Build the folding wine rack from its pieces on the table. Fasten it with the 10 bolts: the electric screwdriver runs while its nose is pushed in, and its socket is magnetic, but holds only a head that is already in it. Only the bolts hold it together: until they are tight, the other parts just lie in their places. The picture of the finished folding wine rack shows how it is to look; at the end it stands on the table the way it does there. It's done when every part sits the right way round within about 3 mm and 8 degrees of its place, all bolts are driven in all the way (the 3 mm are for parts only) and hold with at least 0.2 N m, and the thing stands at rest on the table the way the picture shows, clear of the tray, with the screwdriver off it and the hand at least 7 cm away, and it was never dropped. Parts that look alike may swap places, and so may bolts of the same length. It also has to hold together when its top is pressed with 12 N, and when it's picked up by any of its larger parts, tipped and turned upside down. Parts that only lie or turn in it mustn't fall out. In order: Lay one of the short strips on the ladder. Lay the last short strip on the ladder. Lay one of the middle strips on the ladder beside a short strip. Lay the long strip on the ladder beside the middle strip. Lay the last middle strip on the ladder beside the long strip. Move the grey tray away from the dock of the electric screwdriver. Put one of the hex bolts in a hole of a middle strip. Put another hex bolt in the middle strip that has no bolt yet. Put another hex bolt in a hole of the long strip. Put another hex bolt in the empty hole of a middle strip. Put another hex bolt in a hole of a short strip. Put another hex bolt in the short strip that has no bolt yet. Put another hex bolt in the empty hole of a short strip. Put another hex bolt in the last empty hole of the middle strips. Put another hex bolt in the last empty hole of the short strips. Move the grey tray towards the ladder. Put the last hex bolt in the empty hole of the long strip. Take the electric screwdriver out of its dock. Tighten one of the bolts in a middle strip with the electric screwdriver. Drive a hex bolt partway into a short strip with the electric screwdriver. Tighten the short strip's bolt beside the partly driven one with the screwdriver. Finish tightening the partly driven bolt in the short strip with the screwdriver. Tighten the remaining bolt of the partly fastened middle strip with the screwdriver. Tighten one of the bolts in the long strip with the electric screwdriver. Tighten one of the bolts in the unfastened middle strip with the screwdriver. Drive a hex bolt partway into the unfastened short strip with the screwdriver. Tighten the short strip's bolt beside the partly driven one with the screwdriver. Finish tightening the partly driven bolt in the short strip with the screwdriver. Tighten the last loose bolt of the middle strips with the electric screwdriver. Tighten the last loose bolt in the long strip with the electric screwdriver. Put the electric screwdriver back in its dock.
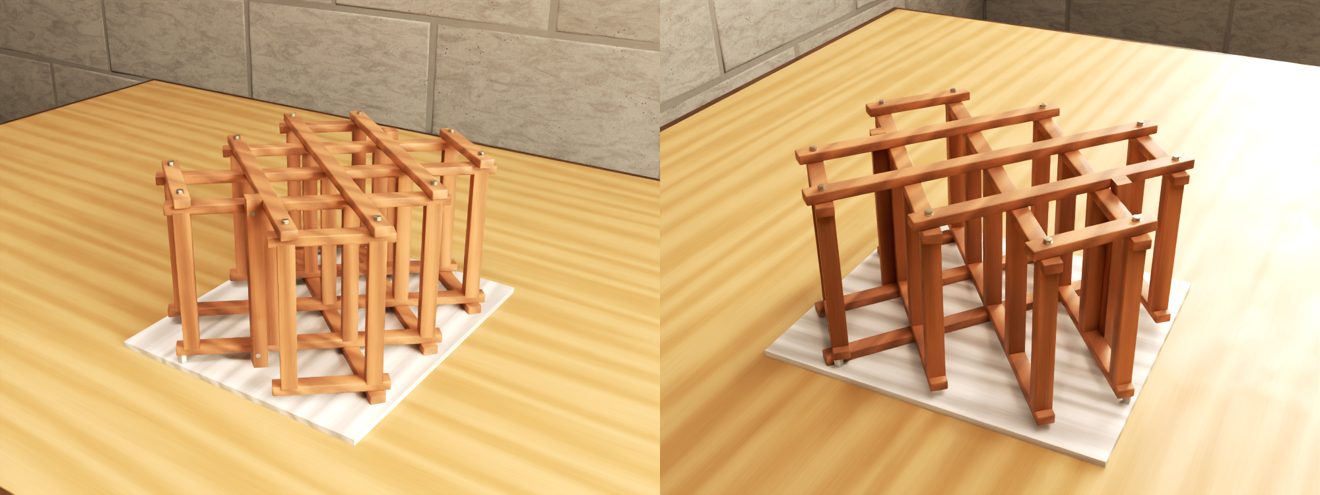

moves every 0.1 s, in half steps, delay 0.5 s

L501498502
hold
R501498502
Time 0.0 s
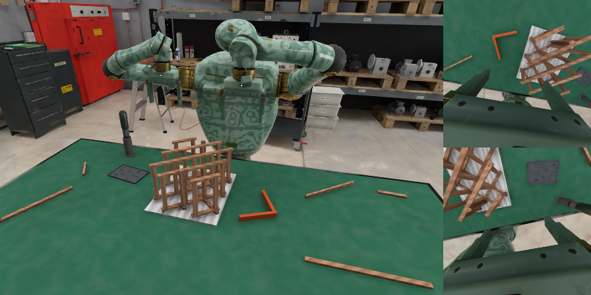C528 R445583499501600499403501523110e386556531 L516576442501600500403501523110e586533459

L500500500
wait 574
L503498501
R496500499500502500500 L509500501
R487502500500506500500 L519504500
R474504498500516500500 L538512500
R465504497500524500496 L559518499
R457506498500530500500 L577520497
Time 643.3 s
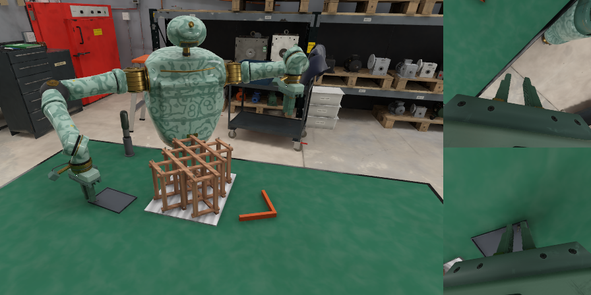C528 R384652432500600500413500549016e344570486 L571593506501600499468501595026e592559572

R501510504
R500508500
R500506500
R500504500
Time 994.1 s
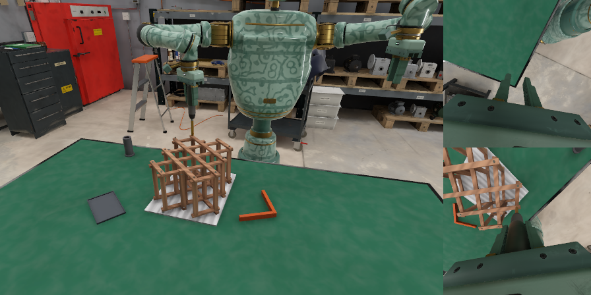C528 R472580490503600501435501576034e422522543 L642548461500600499505501600026e680510520

hold
hold
hold
R498506501
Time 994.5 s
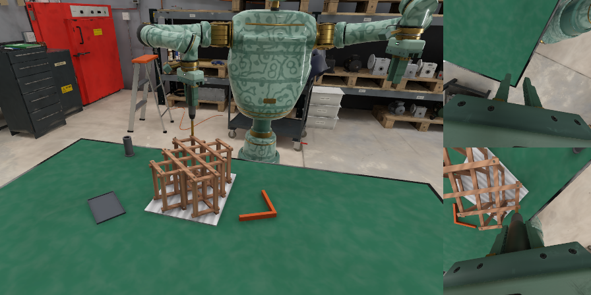C528 R472580490502600501435501576034e422522543 L642548461500600499505501600026e680510520

hold
hold
R499506498
hold
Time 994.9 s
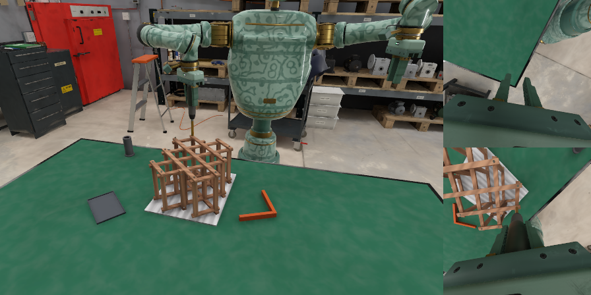C528 R472581490502600501435501576034e422523543 L642548461500600499505501600026e680510520

hold
hold
hold
R500506500
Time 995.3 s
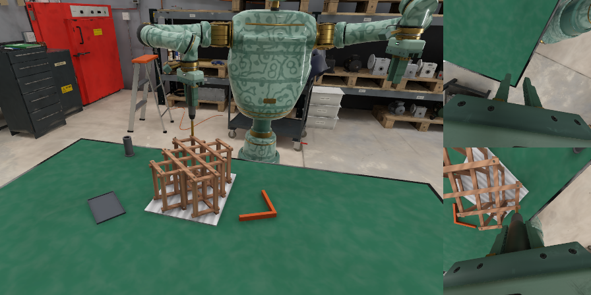C528 R472581490502600501435501576034e422523543 L642548461500600499505501600026e680510520

hold
hold
R497506499
hold
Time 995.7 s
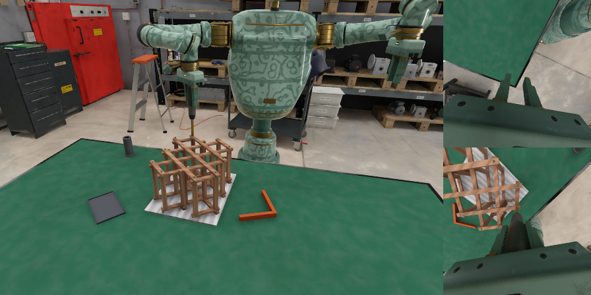C528 R472581490502600501435501576034e422523543 L642548461500600499505501600026e680510520

hold
Re501542502
hold
hold
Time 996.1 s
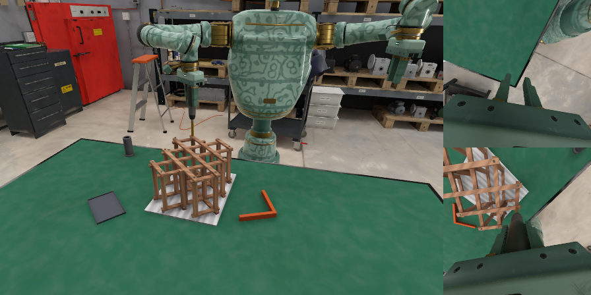C528 R472581490502600501434501575034e422523543 L642548461500600499505501600026e680510520

hold
hold
hold
hold
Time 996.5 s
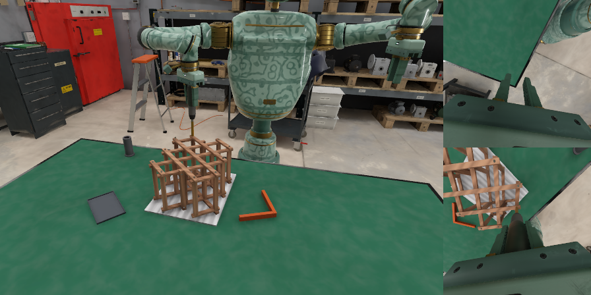C528 R472581490502600501434500575034e422525543 L642549461500600499505501600026e680511520

hold
hold
hold
hold
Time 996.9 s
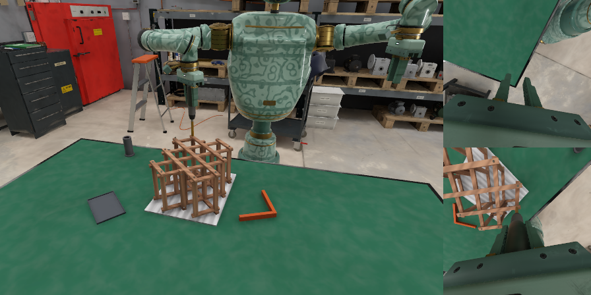C528 R472581490503600501435501576034e422528543 L642548461500600499505501600026e680511520

R500502500
R500500500
R500498500498496501500
R501496502498492501500
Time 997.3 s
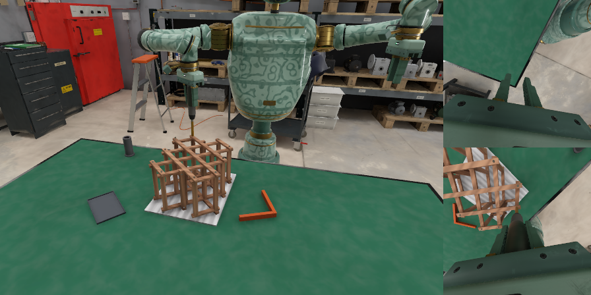C528 R472581490503600501435501576034e422528543 L642548461500600499505501600026e680511520

R501494502500492500500
R500492500500494500500
R498488501
R499486503
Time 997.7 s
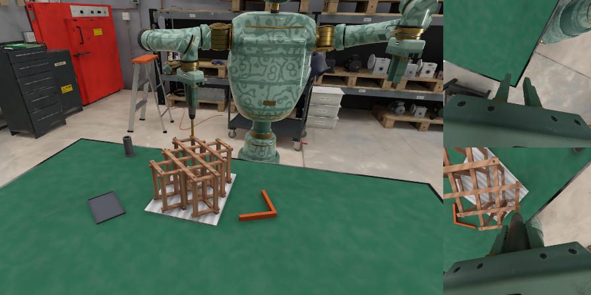C528 R472581490502600501435501576034e422528543 L642548461500600499505501600026e680511520

R501490502
R502492499
hold
R500496500
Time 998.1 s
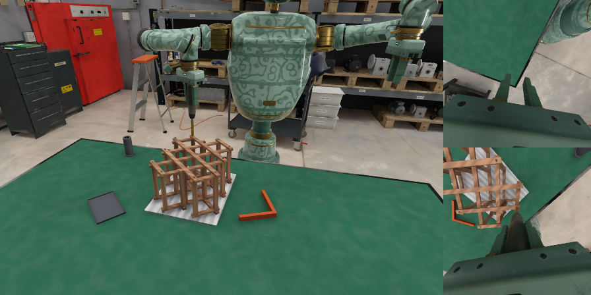C528 R472580490502600501431501572034e422527543 L642548461500600499505501600026e680511520

hold
hold
hold
hold
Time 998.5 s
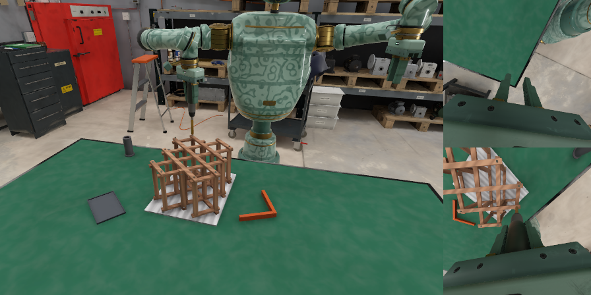C528 R472578490502600501431501572034e422527543 L642548461500600499505501600026e680511520

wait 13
R501490502
R501480502
R485474492
R461474479
R444480471
R437492469
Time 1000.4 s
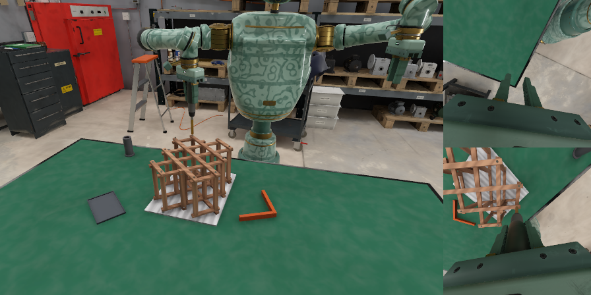C528 R472578490502600501431501572034e422527543 L642548461500600499505501600026e680511520

R442500471
R454502476
R470504485
R485506494
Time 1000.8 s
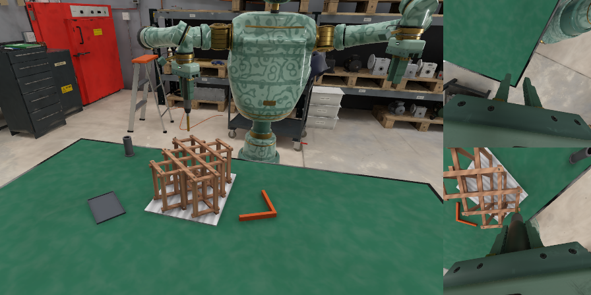C528 R465573486503600501431501572034e422526544 L642548461500600499505501600026e680511520

hold
R499500503
hold
hold
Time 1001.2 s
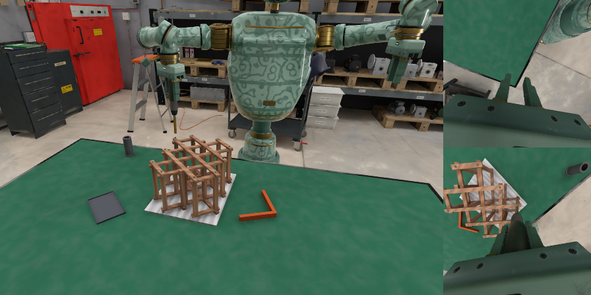C528 R455574481503600501431501572034e422526545 L642548461500600499505501600026e680511520

hold
hold
hold
hold
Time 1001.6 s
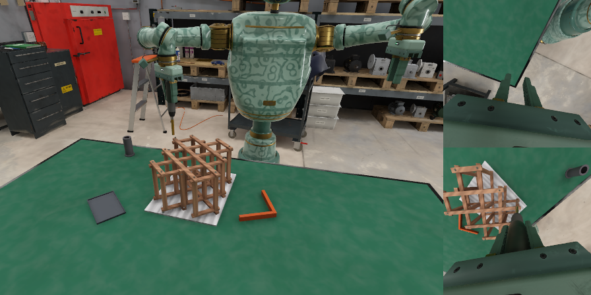C528 R454575481502600501431501572034e422526545 L642548461500600499505501600026e680511520

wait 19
R503498503
R506502506
R508504510
R508504510
R506506506
R503506503
R503504501
R503502501
R501502502
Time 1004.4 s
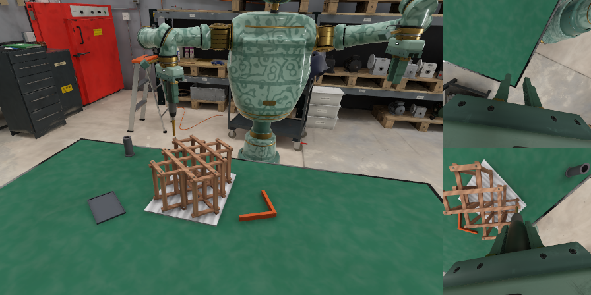C528 R455576482502600501431501572034e421526546 L642548461500600499505501600026e680511520

R500502500
R500502500
R500502500
hold
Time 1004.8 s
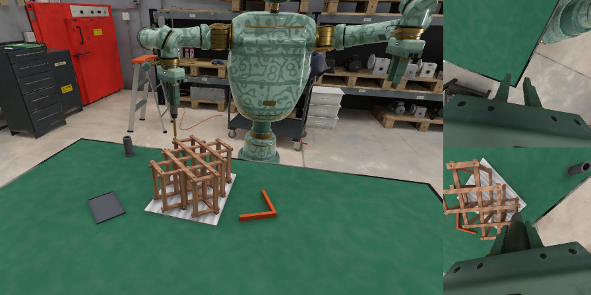C528 R455577483502600501431501572034e421526546 L642548461500600499505501600026e680511520

hold
hold
hold
hold
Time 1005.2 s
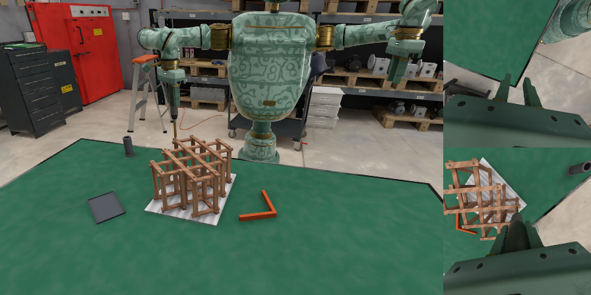C528 R456578483502600501431501572034e421527546 L642548461500600499505501600026e680511520

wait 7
R501502502
R499502504
R497502503
R496502501
R497502499
hold
R500502500
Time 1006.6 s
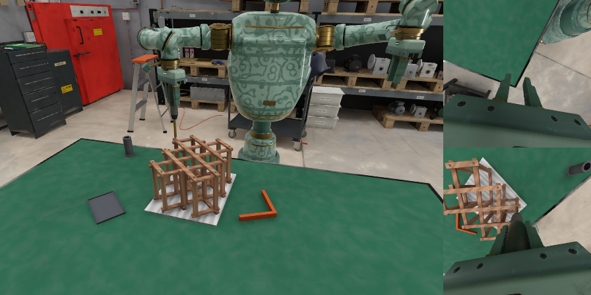C528 R456578483502600500431501572034e421527546 L642548461500600499505501600026e680511520

R501500502
R501502502
R500504500
R500508500
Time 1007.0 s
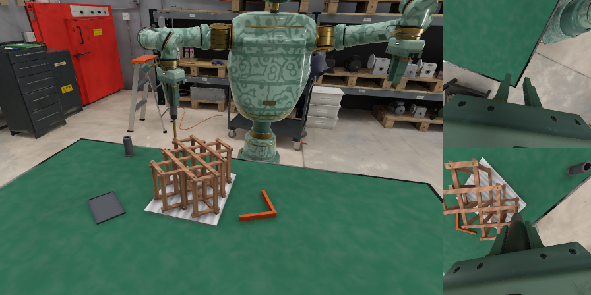C528 R455578483502600501431501572034e421527546 L642548461500600499505501600026e680511520

R500508500
hold
R498506501
R498508501
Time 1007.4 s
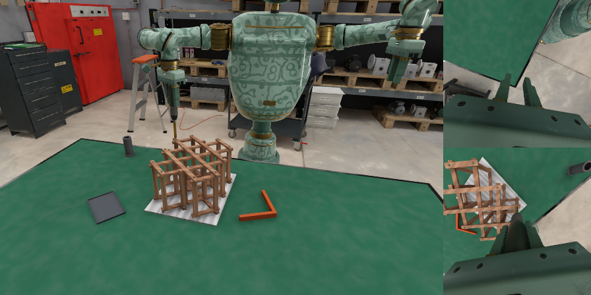C528 R455579483502600501431501572034e421527546 L642548461500600499505501600026e680511520

hold
hold
hold
R500508500
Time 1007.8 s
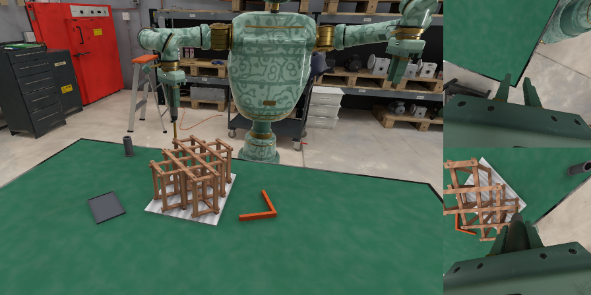C528 R455579483502600501431501572034e421527546 L642548461500600499505501600026e680511520

hold
hold
R498506501
hold
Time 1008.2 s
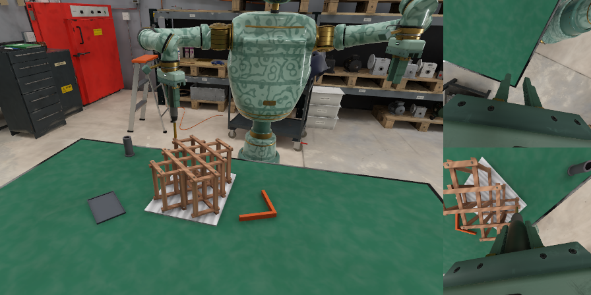C528 R455580483502600501431501572034e421527546 L642548461500600499505501600026e680511520

hold
hold
hold
R499508503
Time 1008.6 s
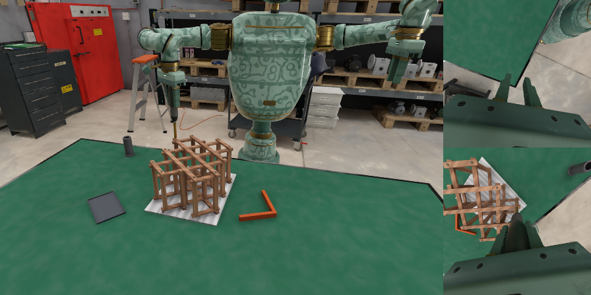C528 R455580483502600501431501572034e421527546 L642548461500600499505501600026e680511520

hold
hold
hold
hold
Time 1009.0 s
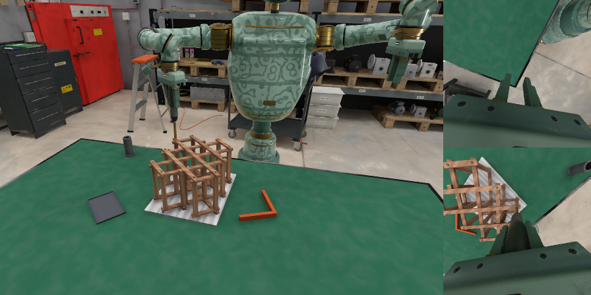C528 R455580483502600501431501572034e421527546 L642548461500600499505501600026e680511520

hold
hold
hold
R500508500
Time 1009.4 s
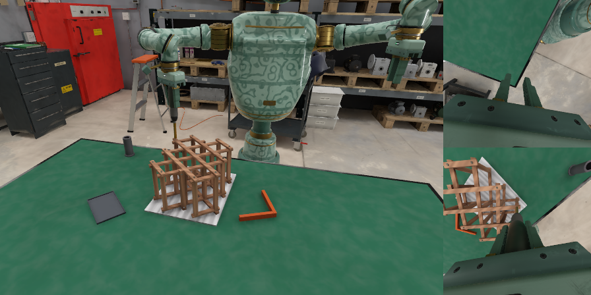C528 R455580483502600500431501572034e421527547 L642548461500600499505501600026e680511520

hold
hold
hold
R498508501
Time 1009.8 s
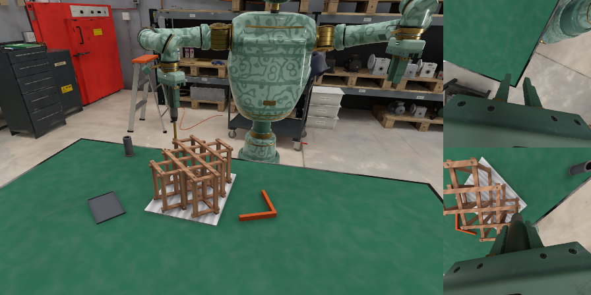C528 R455580483502600500431501572034e421527547 L642548461500600499505501600026e680511520

hold
hold
hold
hold
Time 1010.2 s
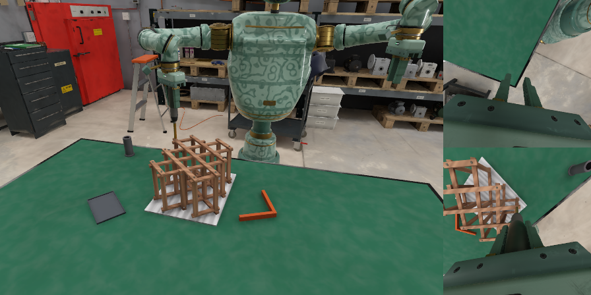C528 R455580483502600501431501572034e421527546 L642548461500600499505501600026e680511520

R501508502
hold
hold
hold
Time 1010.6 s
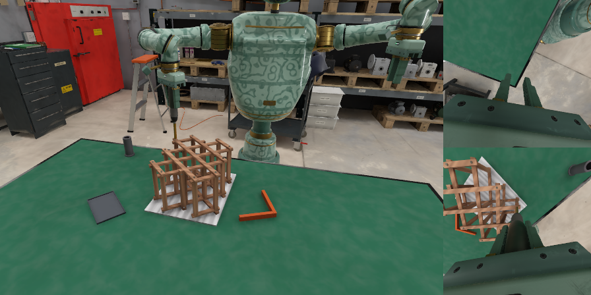C528 R455581483502600501431501572034e421527546 L642548461500600499505501600026e680511520

R498508501
hold
hold
hold
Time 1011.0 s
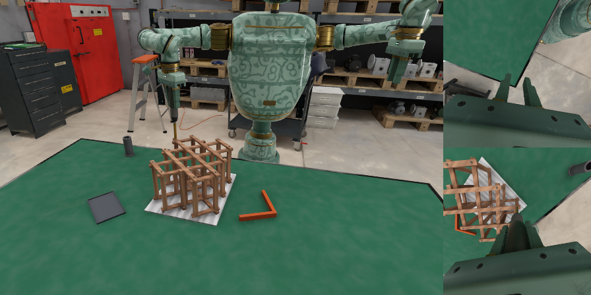C528 R455581483502600500431501572034e421527546 L642548461500600499505501600026e680511520

hold
hold
hold
R500508500
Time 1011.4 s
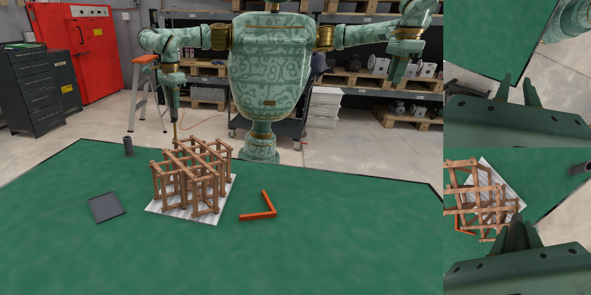C528 R455581483502600501431501572034e421527546 L642548461500600499505501600026e680511520

hold
hold
hold
R499508503
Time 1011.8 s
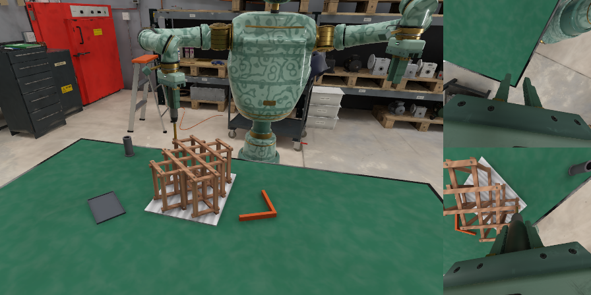C528 R455581483502600501431501572034e421527546 L642548461500600499505501600026e680511520

hold
hold
hold
R500508500
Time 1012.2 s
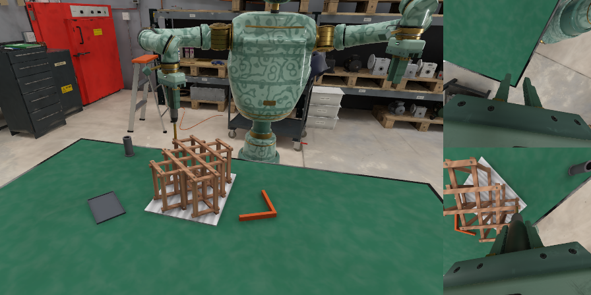C528 R455581483502600501431501572034e421527546 L642548461500600499505501600026e680511520

hold
hold
hold
hold
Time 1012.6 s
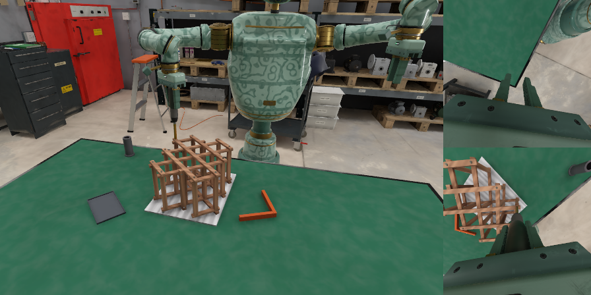C528 R455581483502600501431501572034e421527547 L642548461500600499505501600026e680511520

R498508501
hold
hold
hold
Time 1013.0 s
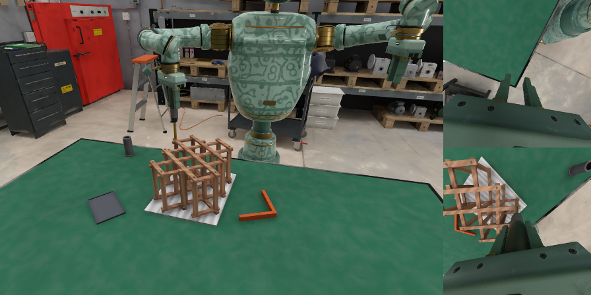C528 R455581483502600501430501572034e421527546 L642548461500600499505501600026e680511520

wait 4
R500506500
R500502500
R500498500500498500500
R498496501499494498500
R498494501499492498500
R500492500498494501500
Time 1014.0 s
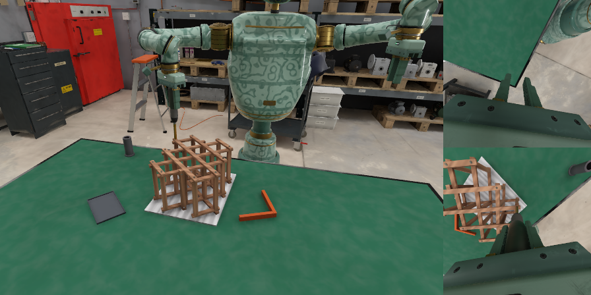C528 R455581483502600501431501572034e421527546 L642548461500600499505501600026e680511520

R501490502
R501488502
R501490502
R501494502
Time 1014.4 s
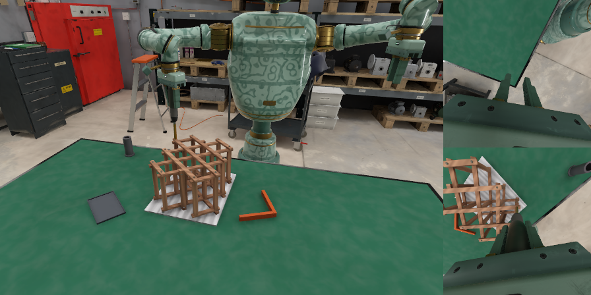C528 R455580483503600501429501570034e421527546 L642548461500600499505501600026e680511520

R498496501
hold
R501496502
hold
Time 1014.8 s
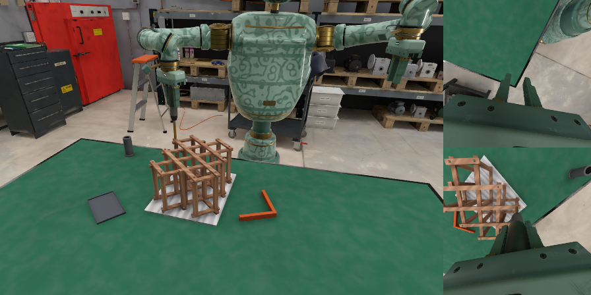C528 R455579483502600500428501569034e421527547 L642548461500600499505501600026e680511520

hold
hold
hold
hold
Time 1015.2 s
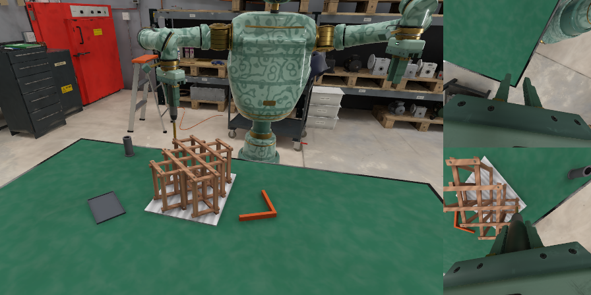C528 R455579483502600500428501569034e421527547 L642548461500600499505501600026e680511520

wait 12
R500492500
R499482503
R489474510500502500500
R470468523500504500500
R449470536502508499500
R432480548502514499500
R421492554500516500500
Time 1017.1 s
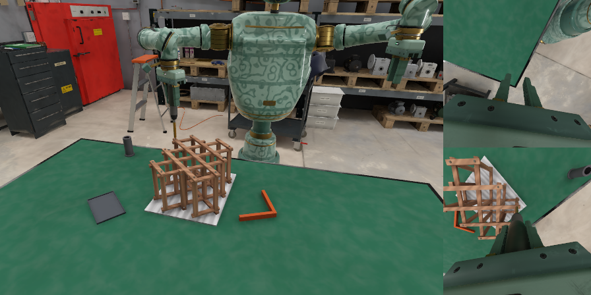C528 R455578483502600500428501569034e421527547 L642548461500600499505501600026e680511520

R417500555500516500500
R417502553500518500500
R415506556500518500500
R414508557503518501500
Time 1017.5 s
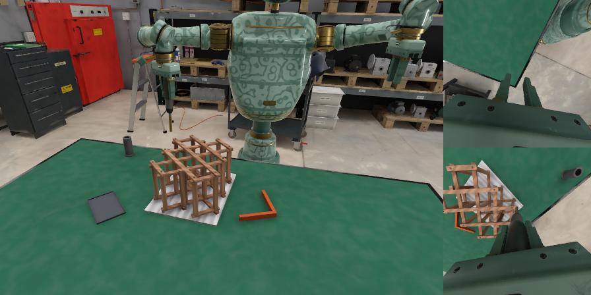C528 R449573487502600501430501571034e420525553 L642548461500600499505501600026e680511520

R412510557503518501500
R413512555500516500500e508498548
R417516555500516500500
R421522552501516502500
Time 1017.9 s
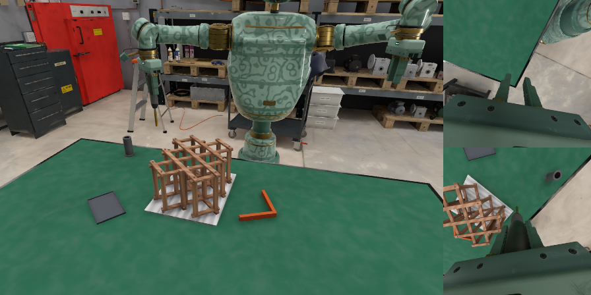C528 R432572498503600500439502579034e419523569 L642548461500600499505501600026e680511520

R424530549501516502500
R429536541500514500500e504508513
R438544536500510500500
R456548525501508502500
